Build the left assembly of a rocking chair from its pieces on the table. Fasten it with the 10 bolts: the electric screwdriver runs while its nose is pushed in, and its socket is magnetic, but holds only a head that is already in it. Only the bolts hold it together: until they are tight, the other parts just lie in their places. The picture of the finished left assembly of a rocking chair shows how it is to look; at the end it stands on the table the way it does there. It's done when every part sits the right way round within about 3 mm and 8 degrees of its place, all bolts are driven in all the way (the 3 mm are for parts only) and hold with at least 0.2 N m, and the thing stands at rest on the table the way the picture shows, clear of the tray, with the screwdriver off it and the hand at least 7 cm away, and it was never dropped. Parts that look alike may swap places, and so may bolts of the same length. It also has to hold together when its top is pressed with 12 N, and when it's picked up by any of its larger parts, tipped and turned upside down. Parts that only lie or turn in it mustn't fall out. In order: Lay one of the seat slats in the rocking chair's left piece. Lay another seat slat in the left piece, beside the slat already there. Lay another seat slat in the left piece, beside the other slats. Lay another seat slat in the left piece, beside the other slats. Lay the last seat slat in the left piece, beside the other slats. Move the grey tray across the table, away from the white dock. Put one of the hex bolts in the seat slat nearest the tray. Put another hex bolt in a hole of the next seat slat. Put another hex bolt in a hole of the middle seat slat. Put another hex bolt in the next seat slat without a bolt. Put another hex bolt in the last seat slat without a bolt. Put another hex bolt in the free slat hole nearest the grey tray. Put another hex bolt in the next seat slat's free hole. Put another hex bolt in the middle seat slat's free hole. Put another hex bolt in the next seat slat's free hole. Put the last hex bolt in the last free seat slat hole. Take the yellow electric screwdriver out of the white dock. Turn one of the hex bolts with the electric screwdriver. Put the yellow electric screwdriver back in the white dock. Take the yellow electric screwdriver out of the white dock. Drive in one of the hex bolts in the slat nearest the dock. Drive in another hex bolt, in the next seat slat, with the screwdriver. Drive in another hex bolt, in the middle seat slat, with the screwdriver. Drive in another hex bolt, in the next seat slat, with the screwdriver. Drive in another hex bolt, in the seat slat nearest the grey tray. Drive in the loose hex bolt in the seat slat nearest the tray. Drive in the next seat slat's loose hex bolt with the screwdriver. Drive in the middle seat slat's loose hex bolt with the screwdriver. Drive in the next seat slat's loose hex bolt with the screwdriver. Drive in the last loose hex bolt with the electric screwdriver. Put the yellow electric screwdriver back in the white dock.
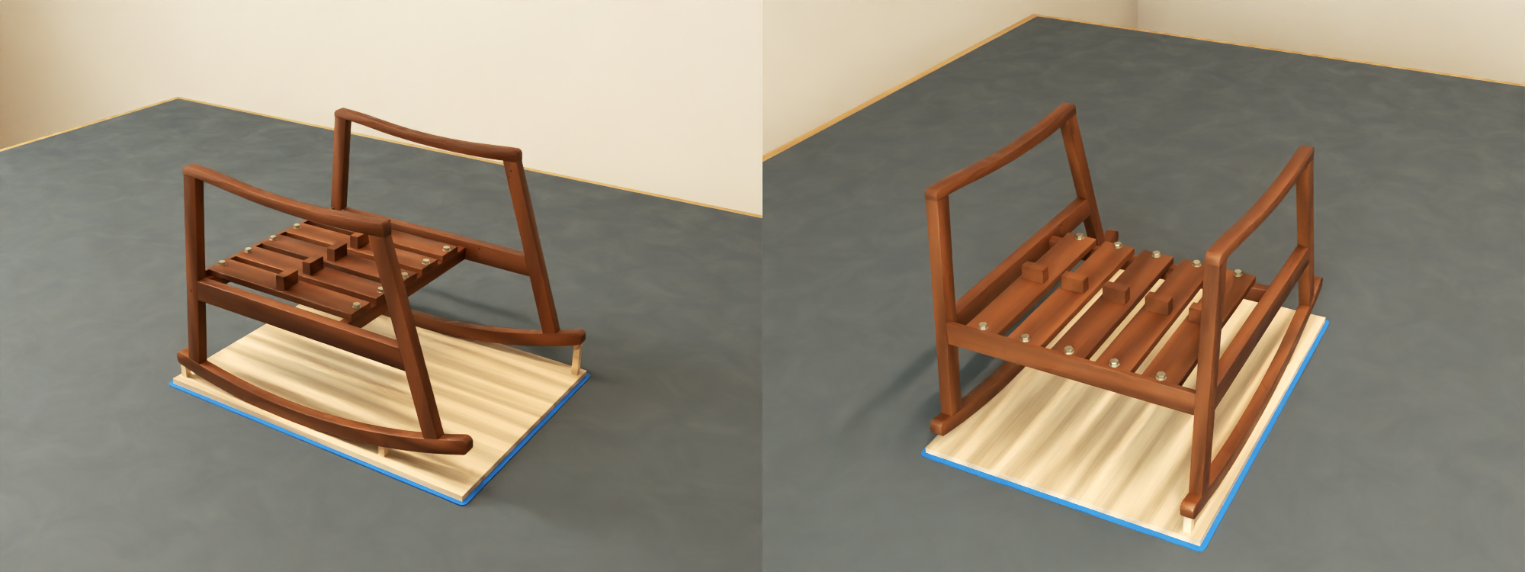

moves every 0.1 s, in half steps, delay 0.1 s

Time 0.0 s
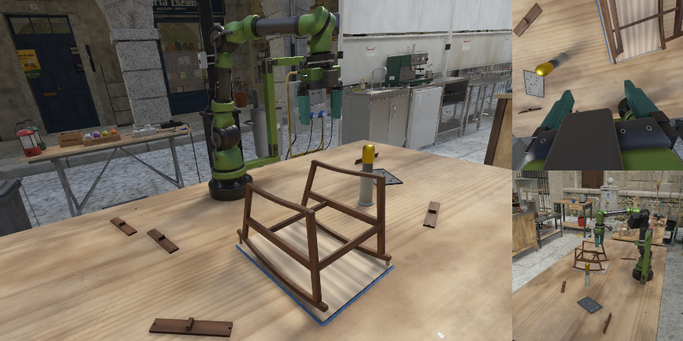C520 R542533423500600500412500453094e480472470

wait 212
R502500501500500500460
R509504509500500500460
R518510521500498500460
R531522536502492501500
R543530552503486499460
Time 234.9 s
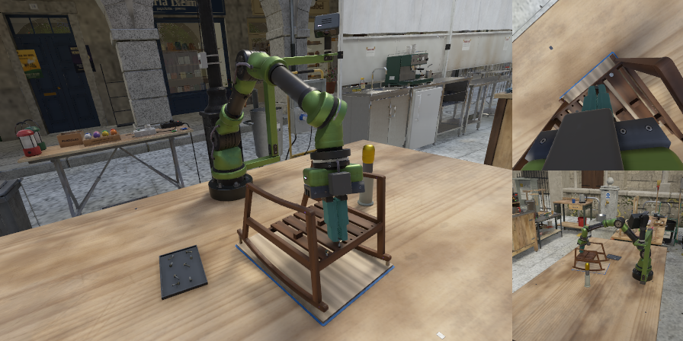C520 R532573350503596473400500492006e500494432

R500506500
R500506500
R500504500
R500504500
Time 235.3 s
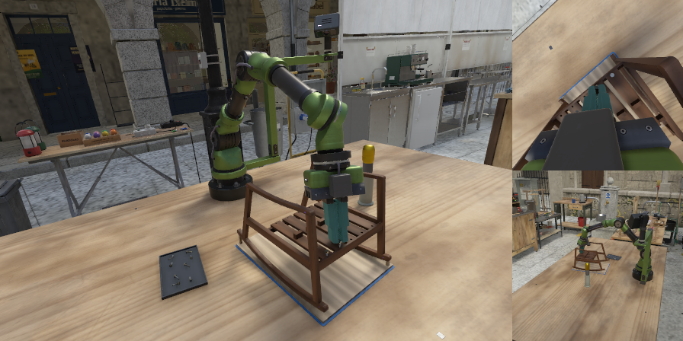C520 R533575350503596473400500492006e500494432

R500502500
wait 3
R500500500
R500502500
R500504500500500500514
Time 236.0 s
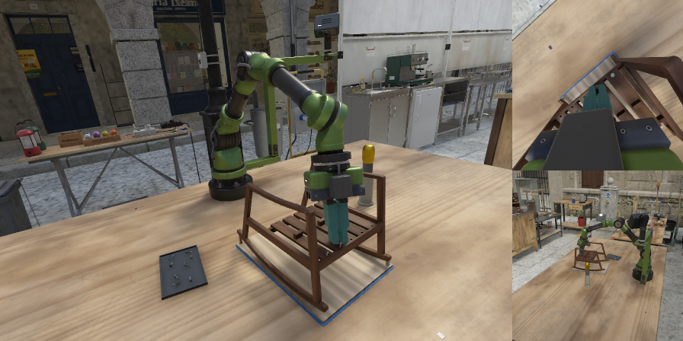C520 R533575350503596473400500492006e500494432

R500504500500500500508
hold
hold
hold
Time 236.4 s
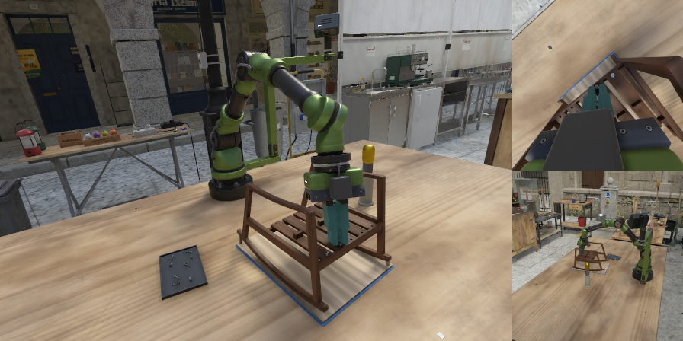C520 R533575350503596473400500492015e500495432

hold
hold
hold
hold
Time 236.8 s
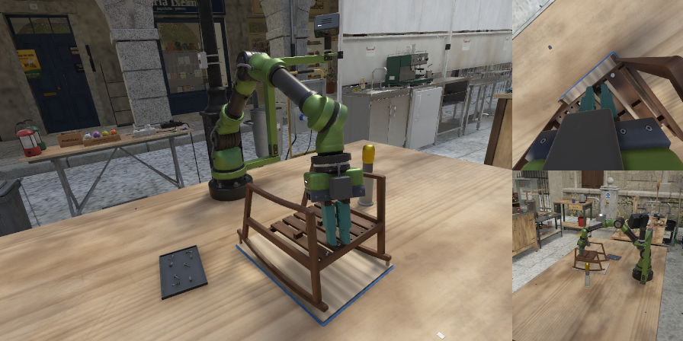C520 R533575350503596473400500492014e500495432

hold
hold
hold
hold
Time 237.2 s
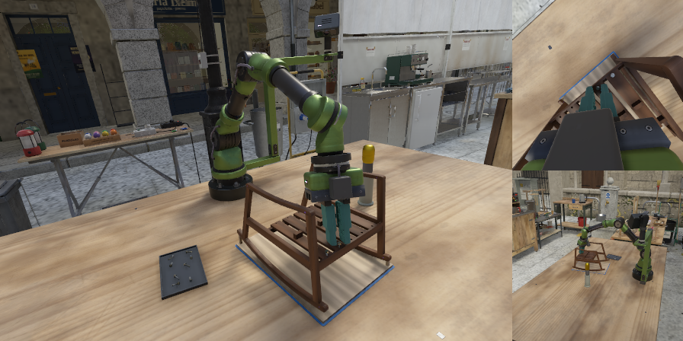C520 R533575350503596473400500492014e500495432

hold
hold
hold
hold
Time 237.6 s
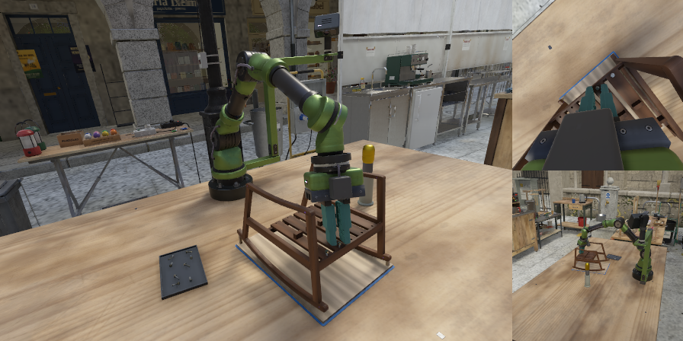C520 R533575350503596473400500492014e500495432

hold
hold
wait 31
R499498502
R499488502
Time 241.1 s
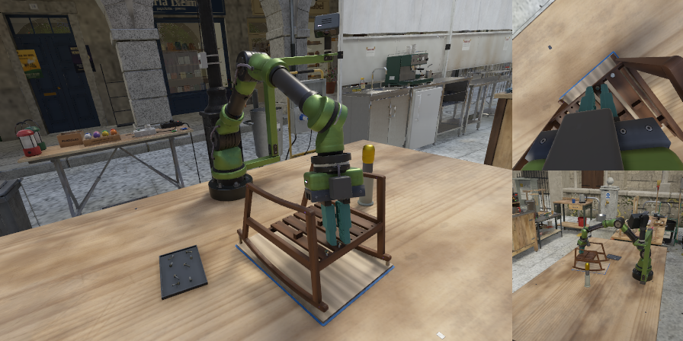C520 R533575350503596473400500492014e500494432

R498472504
R493448505501502498500
R486428511504506493500
R468418517508516484500
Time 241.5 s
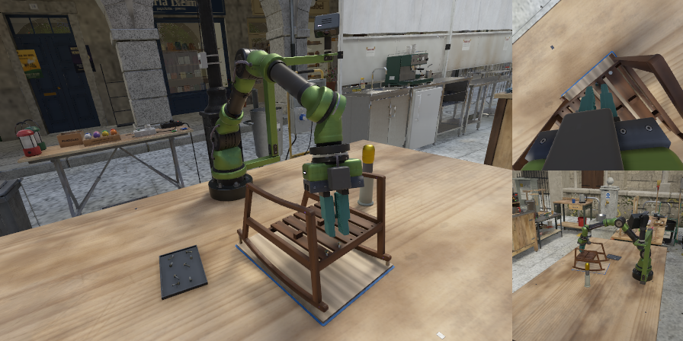C520 R531567351503596474400502493014e497491435

R457418523512526477500
R443428522515534472500
R437440521519540467511
R428456521520542465500
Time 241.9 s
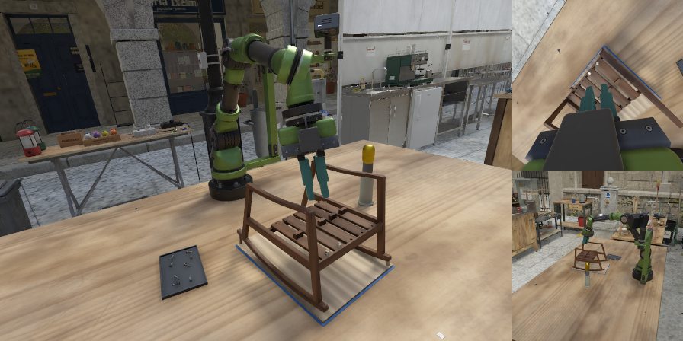C520 R521551356517597480403520515014e486483441

R423470523520544465500
R417484520521544468500
R416498515521544468500
R417514513523546469500
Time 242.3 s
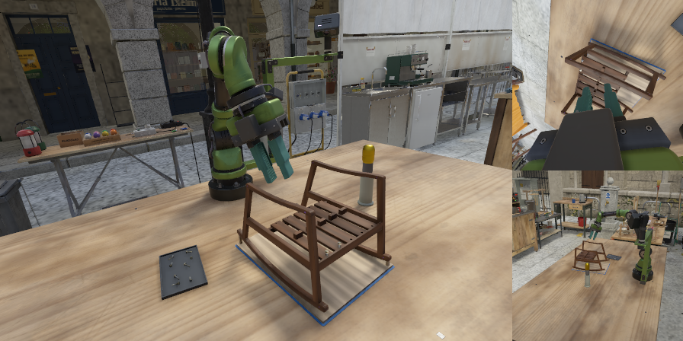C520 R504545360536592486422538549025e477479445

R419526512523546469500
R421536513523546469500
R425544515522546471500
R428550517522544471500
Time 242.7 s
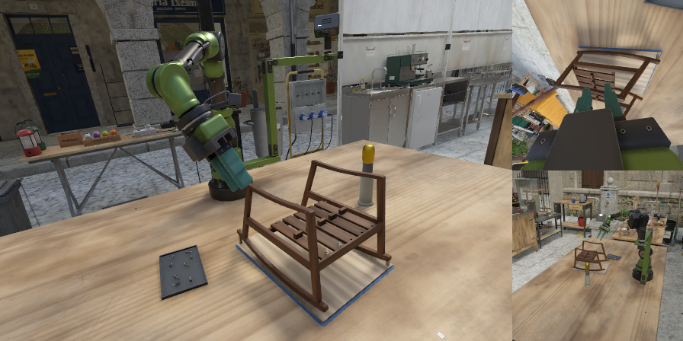C520 R486551363552584485454542578025e470479444

R430554518523544469500
R433554517523544469500
R437552517523544469500
R437552517522544466500
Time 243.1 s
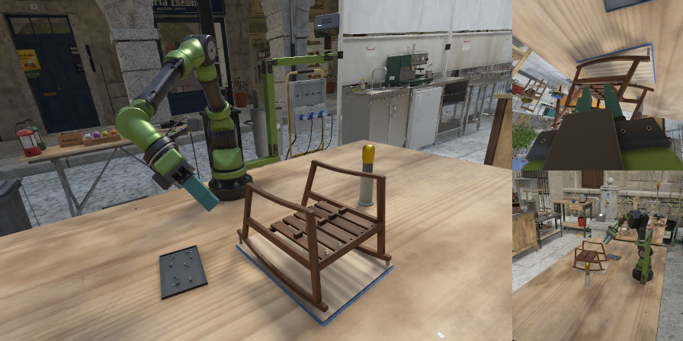C520 R472563367565573479493534594025e463482439

R438556520522542466500
R440560521522540466500
R443566518522538466500
R451574515517530471500e453554451
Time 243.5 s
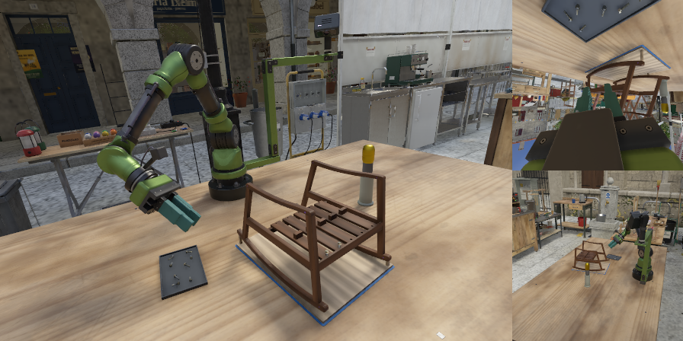C520 R458575371574559468530514594025e453490431

R462576512512522477500
R478564509507514486500
R491548504504506493500
R497534501501502498500
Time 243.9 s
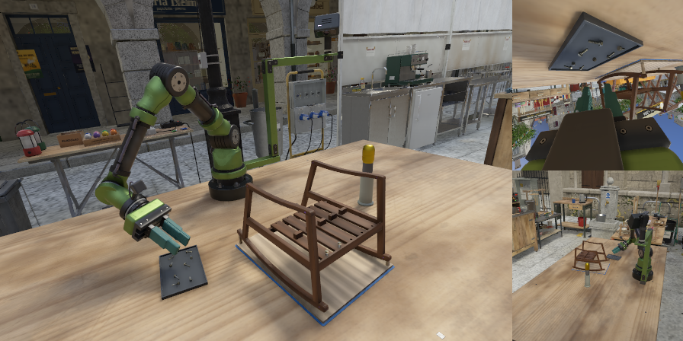C520 R451590374577550461544501590025e445500423

R497522501
R498514499
R500512500
R501510498
